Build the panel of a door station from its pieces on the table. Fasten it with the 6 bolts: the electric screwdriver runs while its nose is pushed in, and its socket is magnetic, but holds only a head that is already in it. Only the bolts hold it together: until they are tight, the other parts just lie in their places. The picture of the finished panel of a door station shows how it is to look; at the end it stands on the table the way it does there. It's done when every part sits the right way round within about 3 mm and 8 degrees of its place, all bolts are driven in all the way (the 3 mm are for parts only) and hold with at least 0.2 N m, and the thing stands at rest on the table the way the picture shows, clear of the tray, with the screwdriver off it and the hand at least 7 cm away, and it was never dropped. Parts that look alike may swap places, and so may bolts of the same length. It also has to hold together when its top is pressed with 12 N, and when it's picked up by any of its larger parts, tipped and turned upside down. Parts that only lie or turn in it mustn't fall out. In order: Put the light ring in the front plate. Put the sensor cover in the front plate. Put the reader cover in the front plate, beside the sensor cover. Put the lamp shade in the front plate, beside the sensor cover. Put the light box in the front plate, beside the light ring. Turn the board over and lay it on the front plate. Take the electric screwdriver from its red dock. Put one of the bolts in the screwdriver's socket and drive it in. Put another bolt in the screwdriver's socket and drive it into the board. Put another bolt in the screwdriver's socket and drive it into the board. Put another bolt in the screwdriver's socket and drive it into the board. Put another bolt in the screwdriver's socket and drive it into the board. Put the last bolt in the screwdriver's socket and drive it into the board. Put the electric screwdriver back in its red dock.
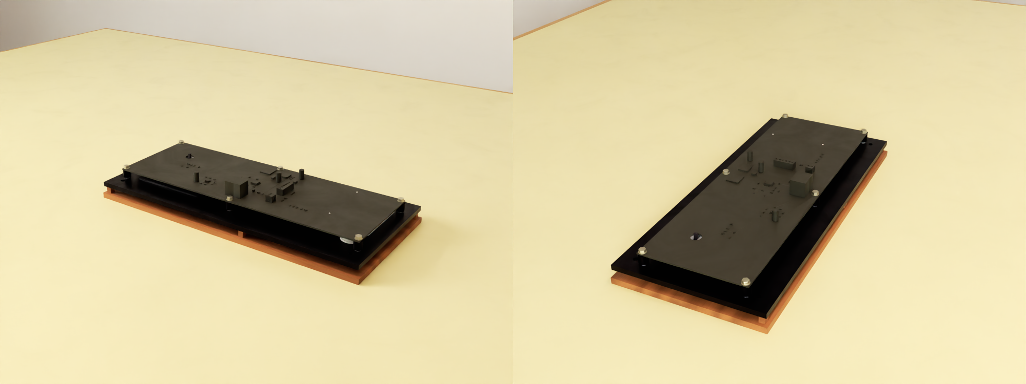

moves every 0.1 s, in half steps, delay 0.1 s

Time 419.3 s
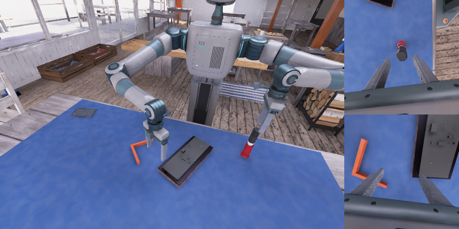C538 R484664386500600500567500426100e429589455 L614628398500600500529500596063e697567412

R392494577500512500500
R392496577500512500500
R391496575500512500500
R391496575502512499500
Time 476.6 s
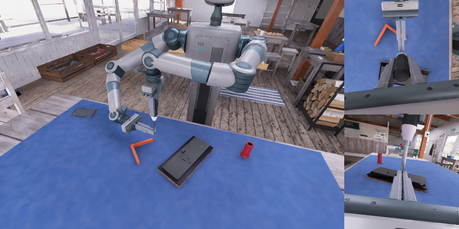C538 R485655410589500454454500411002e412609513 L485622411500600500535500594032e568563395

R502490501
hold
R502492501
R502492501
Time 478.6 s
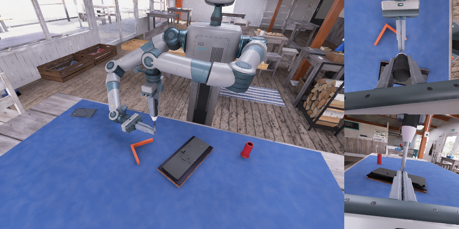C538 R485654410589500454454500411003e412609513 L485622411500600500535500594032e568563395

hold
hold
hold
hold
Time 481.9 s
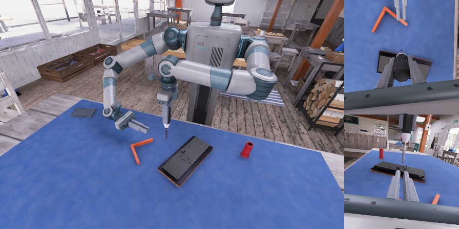C538 R470657418588512455454504411010e407600519 L505627399499600499535501594032e589566386

R384508559528502529500 L618518441
R382510559530502530500e477422534 L615518440
R381510562530504530497 L613518440
R381512562529504533500 L608518444
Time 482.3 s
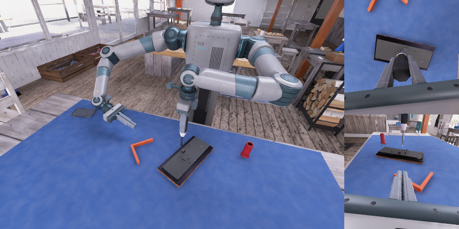C538 R450659428583535457451511414000e403586526 L525631389499600499535501594032e610568381

R377512563529506533500 L598520451
R377510563529506533500 L578526461
R375510563528506531500 L554532473
R378510565528508531500 L531534486
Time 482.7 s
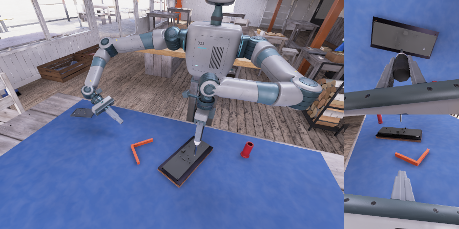C538 R428661438573557462445516418000e401577533 L539636381500600500535500594032e624571381

R378510565529508533500 L513528494
R378510567527508534500
R378508565527508534500
R376506565527510534500
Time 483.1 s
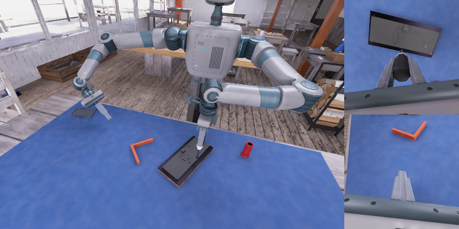C538 R407663449559575470438518423000e401572537 L540640380500600500535500594032e626573381

R375506563525510534500
R375506563525510534500
R376504565525512534500
R374504566524512537500
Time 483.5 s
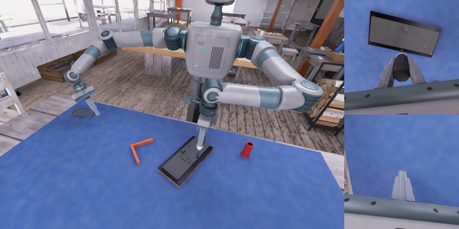C538 R385665460541589479430516430000e401569539 L541640380500600500535500594032e626573381

R373502564524512537500
R373502564522512537500
R375502563521512535500
R381504562521512535500
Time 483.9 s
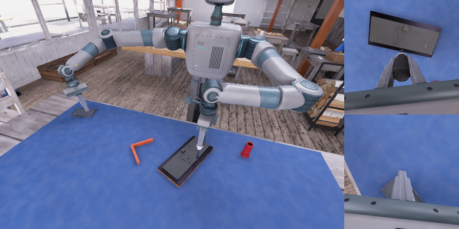C538 R362666472520597489422509438000e401568539 L541640380500600500535500594032e626573381

R392508556518510532500
R411518544515508527500e498510473
R433532533511506522500
R456544522507504515500
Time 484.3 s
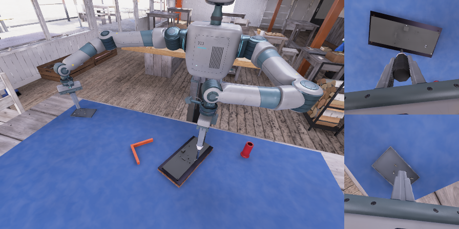C538 R345669480504600498418502443000e401570536 L541639380500600500535500594032e626573381

R474550512505502509500
R489544505
R499532502
hold
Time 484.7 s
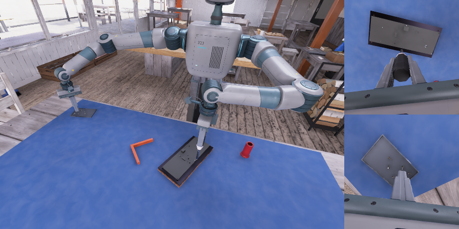C538 R342677481501600500417501444000e401574532 L540640380500600500535500594032e626573382

hold
hold
hold
hold
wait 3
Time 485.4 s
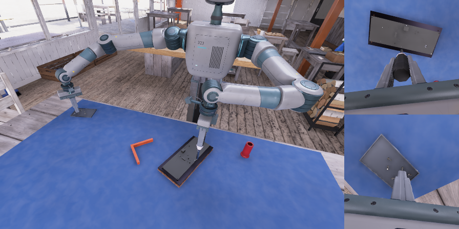C538 R342678481500600500417500444000e401574532 L541640380500600500535500594032e626573382

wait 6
L501498502
L499502502
L497504505
L495506506
L495506506
L497506503
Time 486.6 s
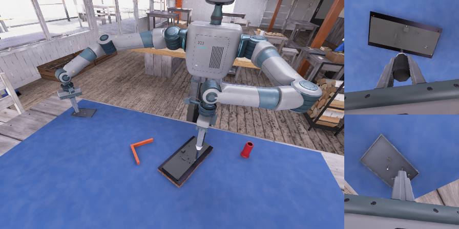C538 R342678482500600500417500444000e401574532 L540641381500600500535500594032e625574382

L499506502
L501508502
L502508501
L502506501
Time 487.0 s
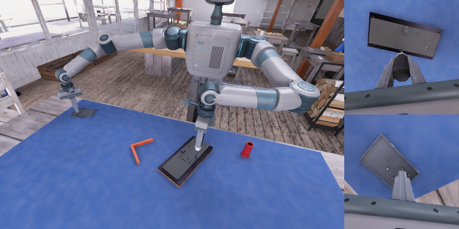C538 R342678481500600500417500444000e401574532 L539643381500600500535500594032e624575382

L502496501
hold
hold
hold
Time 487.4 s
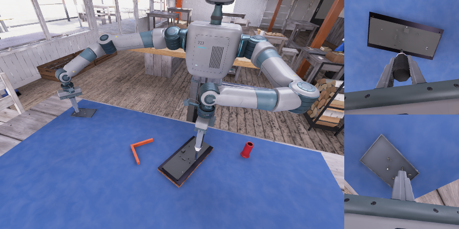C538 R342678482500600500417500444000e401574532 L539643381500600500535500594032e624575382

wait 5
L501498502
hold
L501500504
L501500504
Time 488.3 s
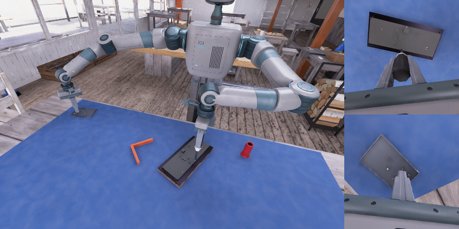C538 R342678482500600500417500444000e401574532 L539643381500600499535500594032e624575382

L499500504
hold
L501502502
L504502501
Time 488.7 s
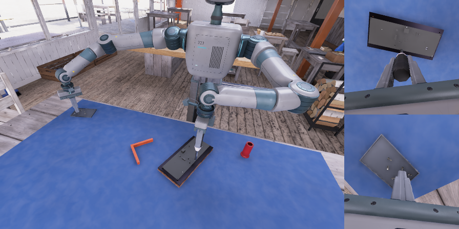C538 R342678482500600500417500444000e401574532 L539643381501600499535501594032e623575382

L504504501
hold
L504502501
hold
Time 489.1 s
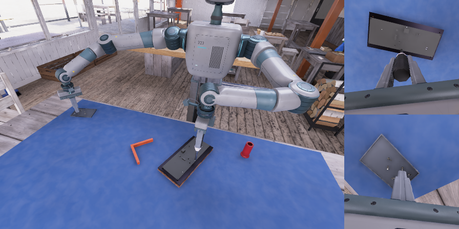C538 R342678482500600500417500444000e401574532 L539643381500600499535501594032e624575382

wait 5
L502500501
L501498502
hold
L500500500
L501500498
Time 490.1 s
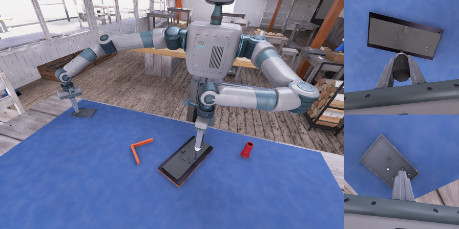C538 R342678481500600500417500444000e401574532 L539643381500600499535500594032e624575382

L503500497
L506502498
L507502502
hold
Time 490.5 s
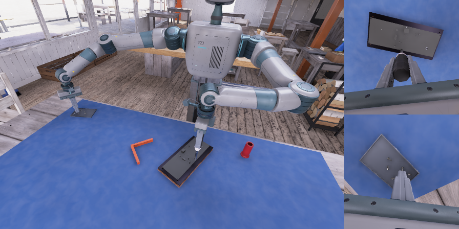C538 R342678482500600500417500444000e401574532 L539643381500600500535500594032e624575382

L504502505
L501502504
L499500502
L500500500
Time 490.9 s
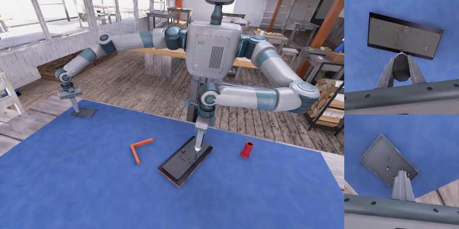C538 R342678482500600500417500444000e401574532 L539643381500600499535501594032e624575382

L501500498
L503502497
L508502498
L508502500
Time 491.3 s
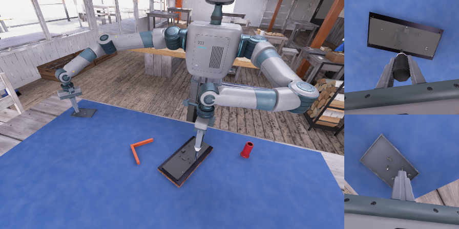C538 R342678482500600500417500444000e401574532 L539643381500600500535500594032e624575382

L507502504
L506502505
L502502506
L501502504
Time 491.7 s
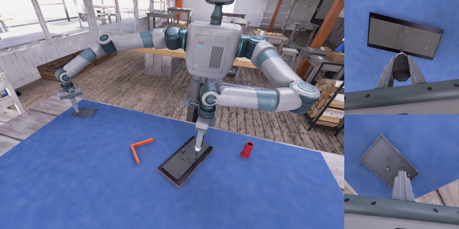C538 R342678482500600500417500444000e401574532 L539643381499600499535501594032e625575382

L502504501
hold
L504504499
hold
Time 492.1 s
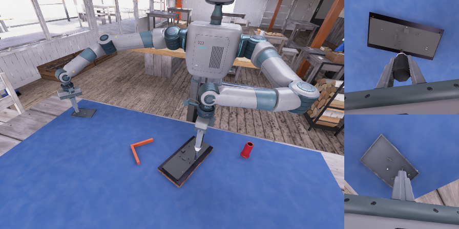C538 R342678482500600500417500444000e401574532 L539643381500600499535501594032e624575382

hold
hold
hold
hold
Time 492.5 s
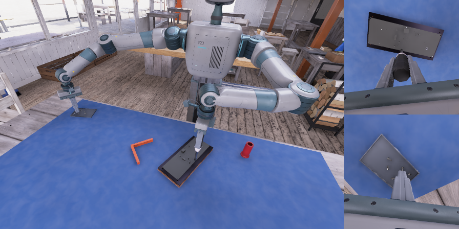C538 R342678481500600500417500444000e401574532 L539644381500600500535500594032e624576382

L502496501
L500494500
L499494498
L503494497
L506494498
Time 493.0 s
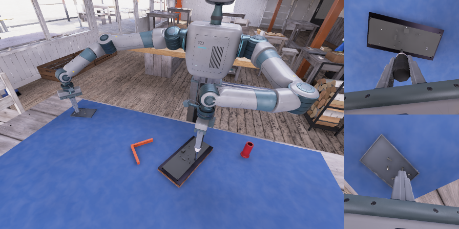C538 R342678481500600500417500444000e401574532 L539644381500600500535500594032e624576382

L509496501
L507496504
L504498505
L500498506
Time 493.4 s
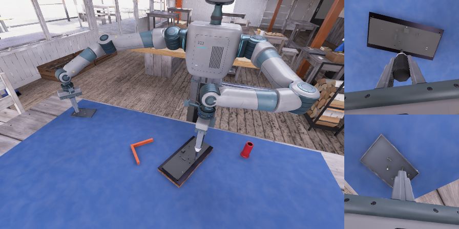C538 R342678482500600500417500444000e401574532 L539644381499600500535500594032e625576382

L497498503
L498496501
L501496496
L503496495
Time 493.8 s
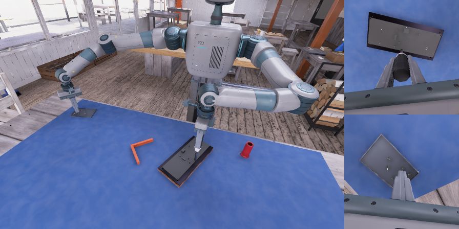C538 R342678481500600500417500444000e401574532 L539644381500600500535500594032e624576382

L507496496
L508496500
L509496503
L506498506
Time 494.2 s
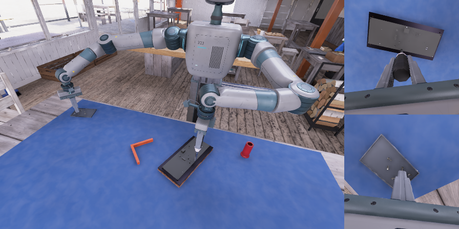C538 R342678482500600500417500444000e401574532 L539644381499600501535500594032e625576382

L502498508
L497498505
L496498501
L498498499
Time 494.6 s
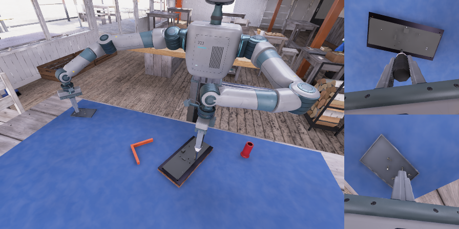C538 R342678481500600500417500444000e401574532 L539644381500600499535501594032e624576382

L501498498
L506498498
hold
hold
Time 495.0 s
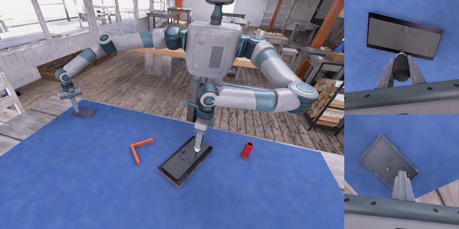C538 R342678482500600500417500444000e401574532 L539644381500600500535500594032e624576382

hold
hold
hold
hold
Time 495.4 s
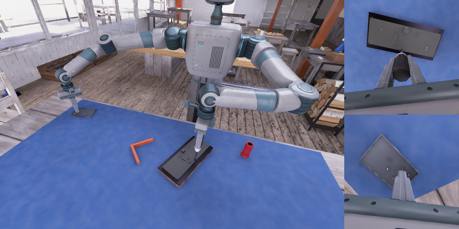C538 R342678482500600500417500444000e401574532 L539644381500600500535500594032e624576382

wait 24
R504496499
R507498489 L502504501
R509500483 L502506501
R510502478 L502508501
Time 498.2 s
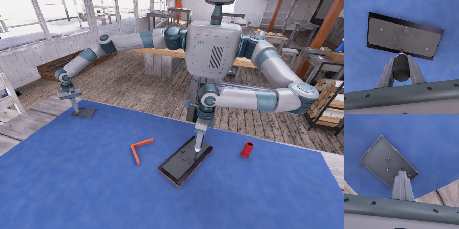C538 R343678480500600500417500444000e401574531 L539644381500600500535500594032e624576382

R509502483500498500500 L502508501
R507504488 L504508501
R505504494
R504504499 L504506501
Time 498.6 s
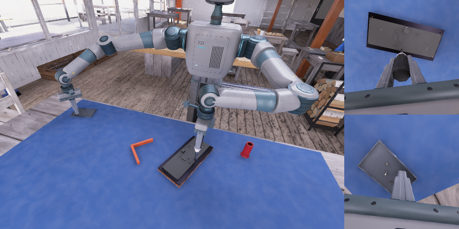C538 R343679477501600500418501443000e401575529 L539645381499600500535500594032e624576382

R502504501
hold
R503500503
R511500507
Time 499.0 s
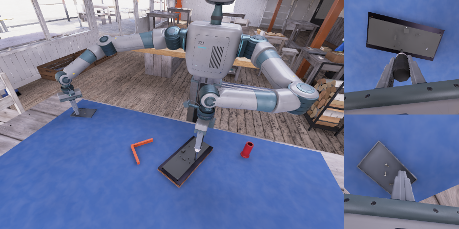C538 R344680477501600500418500443000e401576529 L539645381499600500535500594032e624577382

R518502511 L504506499
R522502516
R520500517 L504506501
R512492513
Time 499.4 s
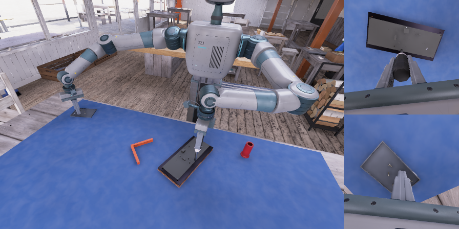C538 R346679480500600500418500443000e401574533 L539645381499600500535500594032e624577382

R502486512 L502508501
R490484514
R485488513500500500514
hold
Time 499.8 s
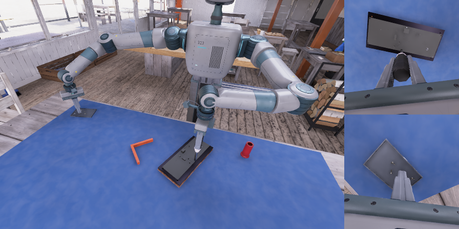C538 R345678482501600500418500443003e401573534 L539645381500600500535500594032e624577382

hold
R501496502 L504506499
hold
hold
